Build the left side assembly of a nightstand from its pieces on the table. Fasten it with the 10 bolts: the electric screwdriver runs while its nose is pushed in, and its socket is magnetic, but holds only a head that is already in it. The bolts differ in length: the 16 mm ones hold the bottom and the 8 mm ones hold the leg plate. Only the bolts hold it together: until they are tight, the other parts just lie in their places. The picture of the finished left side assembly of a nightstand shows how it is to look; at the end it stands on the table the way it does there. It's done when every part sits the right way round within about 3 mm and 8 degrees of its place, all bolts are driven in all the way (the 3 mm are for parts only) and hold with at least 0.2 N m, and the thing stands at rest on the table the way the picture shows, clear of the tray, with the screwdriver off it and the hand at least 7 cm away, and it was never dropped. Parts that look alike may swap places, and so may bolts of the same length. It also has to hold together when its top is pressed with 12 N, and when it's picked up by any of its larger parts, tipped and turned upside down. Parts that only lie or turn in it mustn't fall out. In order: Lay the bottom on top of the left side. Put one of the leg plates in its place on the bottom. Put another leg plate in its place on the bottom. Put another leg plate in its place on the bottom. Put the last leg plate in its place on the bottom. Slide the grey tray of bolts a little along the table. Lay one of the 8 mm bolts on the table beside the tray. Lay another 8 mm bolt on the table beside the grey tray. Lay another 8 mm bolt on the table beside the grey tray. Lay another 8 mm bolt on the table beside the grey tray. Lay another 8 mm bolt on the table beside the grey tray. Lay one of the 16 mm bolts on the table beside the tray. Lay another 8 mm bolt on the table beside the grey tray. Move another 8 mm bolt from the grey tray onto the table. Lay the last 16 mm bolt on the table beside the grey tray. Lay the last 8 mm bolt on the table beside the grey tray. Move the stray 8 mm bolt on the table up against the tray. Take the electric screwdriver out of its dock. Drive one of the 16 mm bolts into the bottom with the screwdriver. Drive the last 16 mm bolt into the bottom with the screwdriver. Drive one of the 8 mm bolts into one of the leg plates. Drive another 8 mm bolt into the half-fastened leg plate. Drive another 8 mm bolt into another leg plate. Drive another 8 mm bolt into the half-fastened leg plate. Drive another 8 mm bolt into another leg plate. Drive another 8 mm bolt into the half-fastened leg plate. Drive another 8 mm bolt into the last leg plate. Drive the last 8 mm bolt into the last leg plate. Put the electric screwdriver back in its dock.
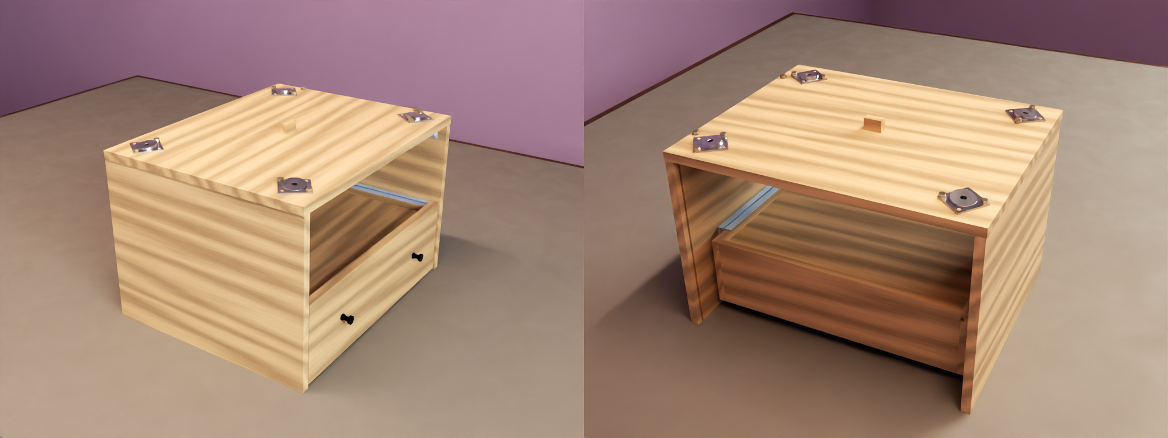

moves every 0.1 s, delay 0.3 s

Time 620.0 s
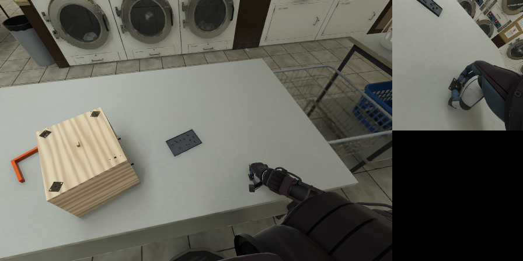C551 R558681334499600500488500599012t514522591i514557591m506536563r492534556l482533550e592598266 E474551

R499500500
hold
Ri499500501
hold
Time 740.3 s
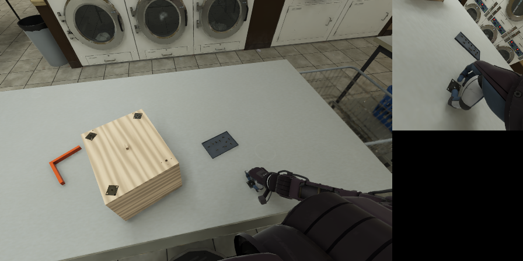C551 R555680327499600500455500590012t515522590i515557591m506537562r491534555l482533550e597589270 E474551

R499502500
R499502500
R499503500
R500503499
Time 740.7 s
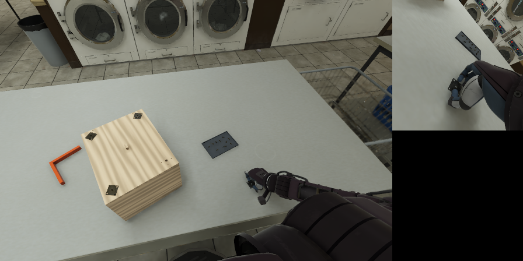C551 R555681327499600500455499589012t515522590i515557591m506537562r491534555l482533550e597590270 E474551

R499500500i499501501
R499499500
hold
Ri499501501
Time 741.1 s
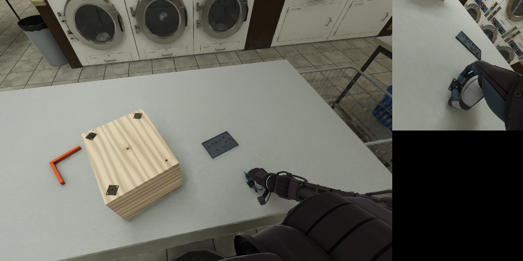C551 R555682327499600500455499589011t515522590i515557591m506537562r491534555l482533550e597590270 E474551

hold
Ri500499500
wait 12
R500500499
R500498499
R500497499499500499500
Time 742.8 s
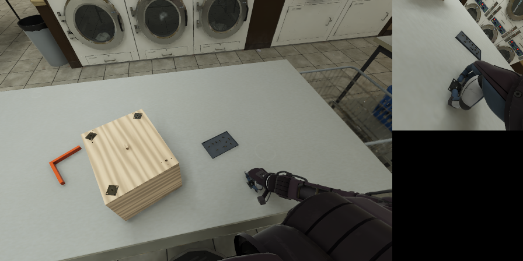C551 R555681327499600500455499589012t515522590i514557592m506537562r491534555l482533550e597590270 E474551

R500499499
R500501500
R500502500
hold
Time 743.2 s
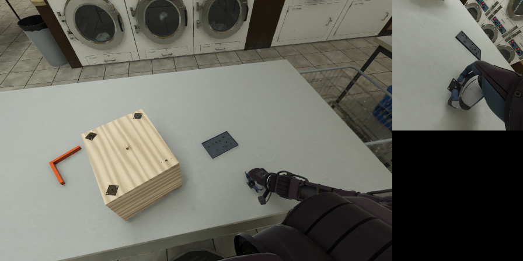C551 R556681327500600499455500589012t515522590i514557592m506537562r491534555l482533550e597589271 E474551

R500503499i500501500
R500504499
R499499500
hold
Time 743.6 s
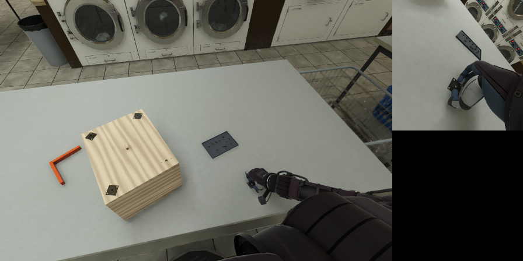C551 R556681327500600499455500589011t515522590i514556591m506537562r491534555l482533550e597589271 E474551

R499500500
hold
hold
Ri500500501
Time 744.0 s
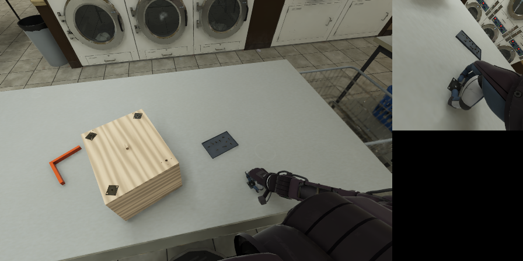C551 R556681327500600499455501589012t515522590i514557591m506537562r491534555l482533550e597589271 E474551

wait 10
Ri499500501
hold
hold
R500501499
Rt500502500i500498500
R500502499500500500500t500503500i501497499
Rt500506498i501494497m500500498r500500498l500500498
R499502499t501509497i502491496m500500497
R499502499r500500497l501500498
R499502500t501509497i502491497m500500497l501500498
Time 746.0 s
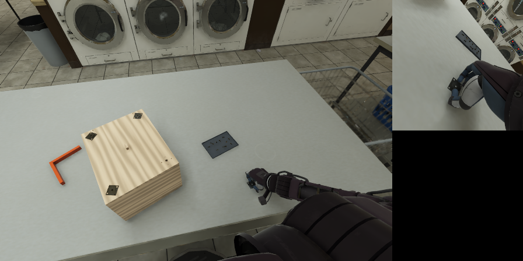C551 R556681327500600500455500589010t515523590i514556591m506537562r491534555l482533550e597589270 E474551

Ri501491497r500500498
Rm500500497r500500498l500500498
Rr500500498l500500498
Rm500500497r500500498
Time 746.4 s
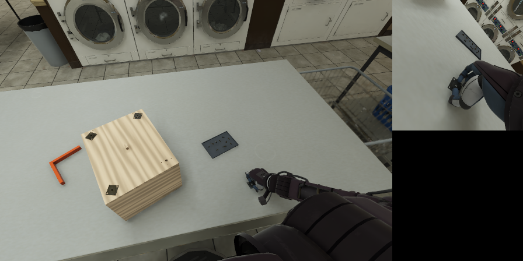C551 R556682327500600500455500589008t515525590i515554590m506537558r491534552l483533547e597590271 E474551

Rr500501498l500501498
Rr500501498
Rm500501499
Rm500501499r500501499l500501499
Rr500501499
hold
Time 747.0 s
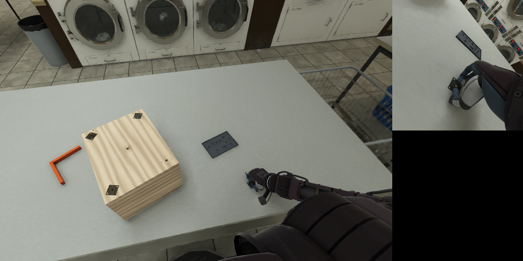C551 R556682327500600500455500589008t515525590i515554591m506537554r492535548l482534544e597590271 E474551

R499502500r500501499
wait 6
Re497507491
hold
R499500500
R499496500
R499493500
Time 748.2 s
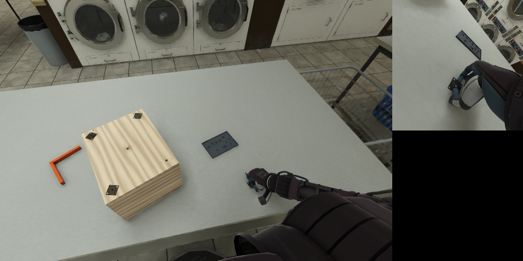C551 R556682327500600499455500589008t515525590i515554591m506538553r492536547l482535543e597590269 E474551

R499490500t501511496i502490496
R498491500t501511495
hold
hold
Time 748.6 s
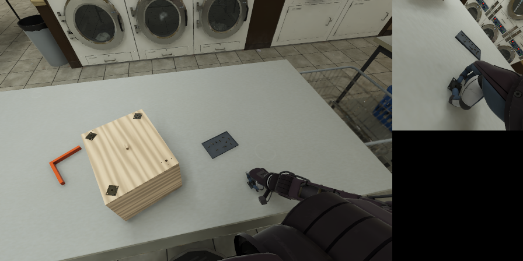C551 R556680326500600499455500589008t515525591i515554591m506538553r492536547l482535543e597590268 E474551

hold
hold
hold
hold
hold
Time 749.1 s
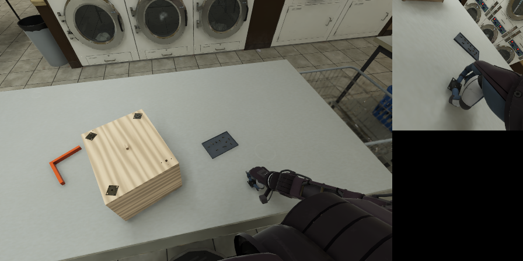C551 R556678327500600499455500589008t515525591i515554592m506538553r492536547l482535543e598589268 E474551

hold
hold
Ri501490495
hold
hold
Ri502490495
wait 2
R499503500
R499507499
R499509499
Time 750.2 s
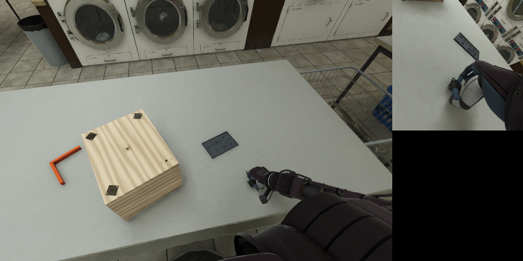C551 R556678327500600499455500589008t515525591i515554592m506538553r492536547l482535543e598589268 E474551

R500507500
R499504500
hold
hold
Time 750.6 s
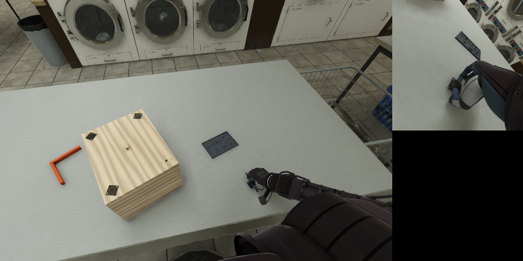C551 R556681326500600499455500589008t515525591i515554592m506538553r492536547l482535543e597591268 E474551

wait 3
Rt500507497i501493497
Rt500502499i500498499
Rt500499500i500501500
Rt500496501i500504500
Rt500495500i500505500
hold
hold
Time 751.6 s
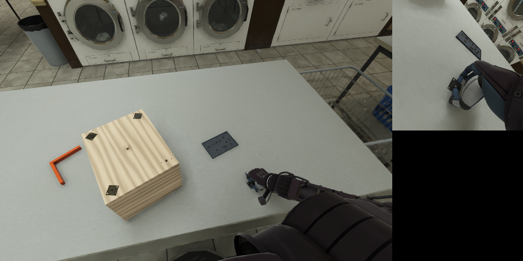C551 R556682327500600500455500589009t514524591i515554591m506538553r492536547l482535543e596591268 E474551

Rt499498501i499502501
Rt500499500
hold
Rt500501500
Rm500499503r500500501l500500501
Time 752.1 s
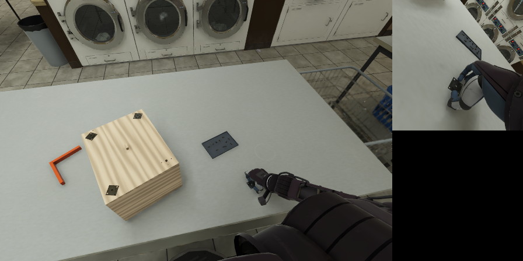C551 R556682326500600499455500589015t514520591i515558591m506538553r492536547l482535543e596591268 E474551

hold
Rr500500501
Rr500500501l500500501
R502495502t500502499i500498499m500500506r500498507l501498506
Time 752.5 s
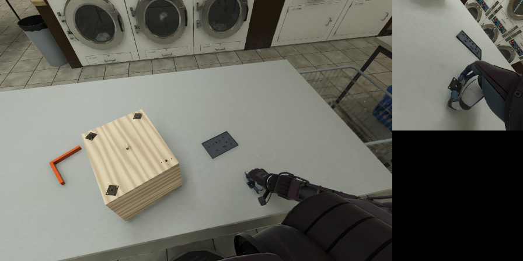C551 R556682326500600499455500589015t514520591i514559591m506537555r492536548l482535543e596591268 E474551

R507485503t500507498i501493498m500500505r500498506l501498505
R507483503t501512496i502489496m500500501r500499502l500500501
R503490502t501513495i502488495m500500497r500500498l500500498
Rt500496501i499504502m500500502r500500502l500500502
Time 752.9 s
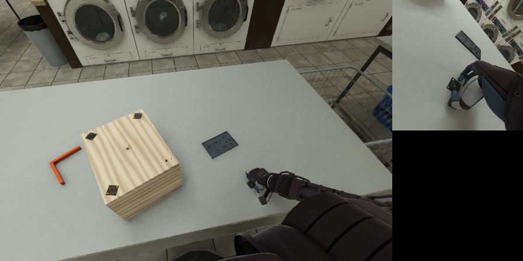C551 R557680327500600500455500589013t514521590i514558591m506536559r492534552l482533547e597591268 E474551

Rm500499503r500500502l500500501
Rl500500501
Rm499501502r500500501l500500501
Rt500498501
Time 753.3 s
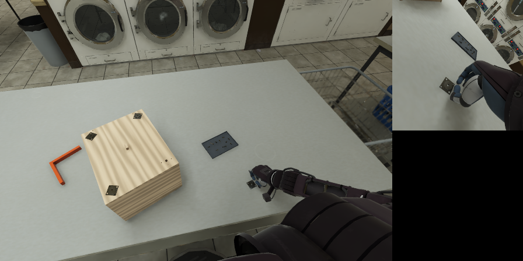C551 R558677328500600499455500589002t515529588i515551590m506536560r492534554l482533549e599586269 E474551

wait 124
R498500499
R497501498
R496503498
R495504498
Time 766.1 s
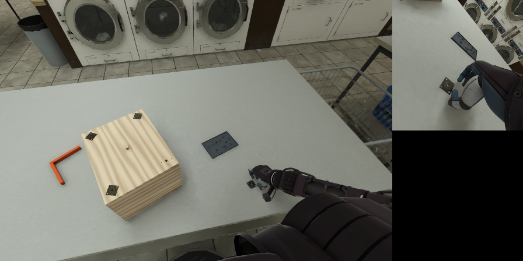C551 R558677328500600499455500589012t514522591i514557591m505537563r492534555l482533550e599586269 E474551

R495504497
R495503497
R496504498
R497505499
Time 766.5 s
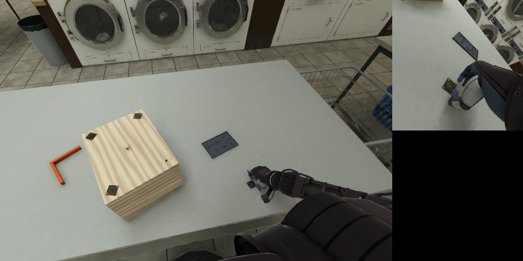C551 R557678327500600499455500589012t514522591i514557591m505537563r492534555l482533550e598588268 E474551

R498505499
R499504500500501500500
hold
R499502500
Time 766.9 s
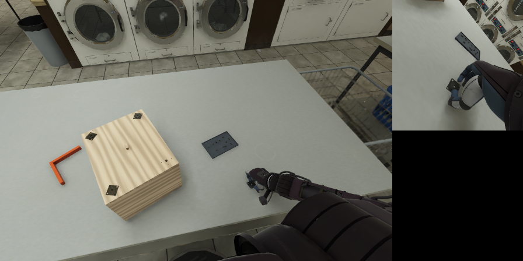C551 R556680326500600499455500589012t514522591i514557591m505537563r492534555l482533550e597590268 E474551

R499502500
R499502500
R499502500
R499503500
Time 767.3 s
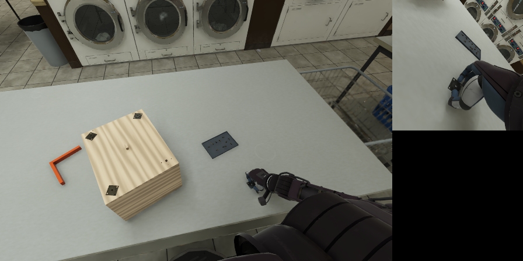C551 R556681326500600499456500590012t514522591i514557591m505537563r492534555l482533550e596591267 E474551

R499500500
Ri500501501
hold
hold
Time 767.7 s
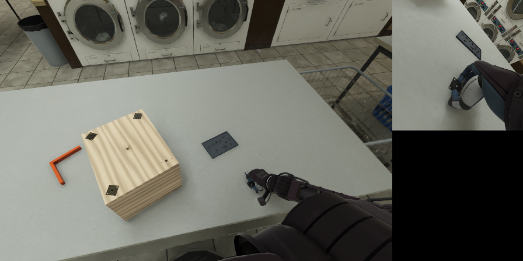C551 R556682326499600500456500590012t514522590i514556591m505537563r492534555l482533550e596592267 E474551

hold
hold
Ri499501501
hold
hold
hold
hold
Ri499502501
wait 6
Ri499501502
hold
R499501500
R499502500t500502500i500498500m500500499
R499503500t501505498i501495498m500500498r500500499l500500499
Rt501509497i502492497m500500497r500500497l500500498
Rt501509497i502492497l501500498
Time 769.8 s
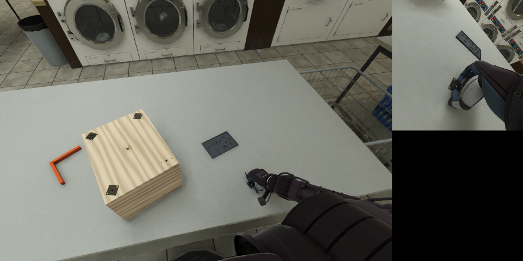C551 R556681326499600500456500590012t514522591i514556592m505537563r492534555l482533550e596592267 E474551

Rm500500497l501500498
Rr500500498l501500498
R499503499m501500497r500500498
Ri500492497r500500498l500500498
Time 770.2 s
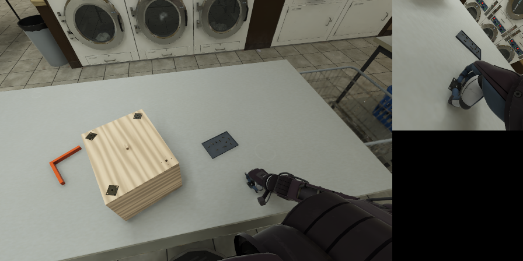C551 R556682327499600500456500590008t515524590i515554591m505537560r492534553l482533548e596592267 E474551

R499502499m500500497r500500498l500500498
Ri501492497r500500498
Rm500500498r500500498l500501498
R500503499m500501498r500501498
hold
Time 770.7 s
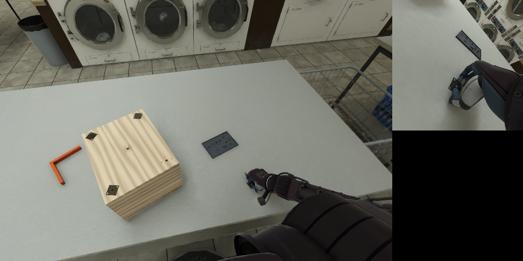C551 R556682327499600500456500590008t515525590i515554591m506537556r492534550l483533545e596592268 E474551

Rl500501499
Rr499501499
hold
Rr499501499
hold
Rr500501500
Re497505494
R499502499
R499499499500500500500t501507497i501493497
